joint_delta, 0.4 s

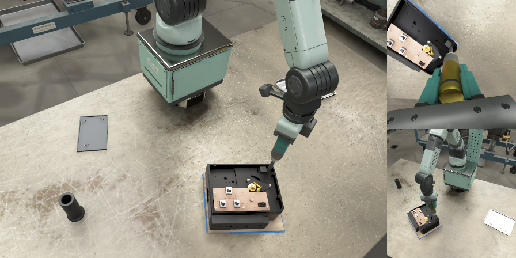R joints -2 32 -5 105 13 42 -31, 478 -19 234, 2 10 -99, -34 93 9, 33. Camera 662 -489 829, -46 40 -80, 57 82 8

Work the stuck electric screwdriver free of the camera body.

R496504497498495503505468
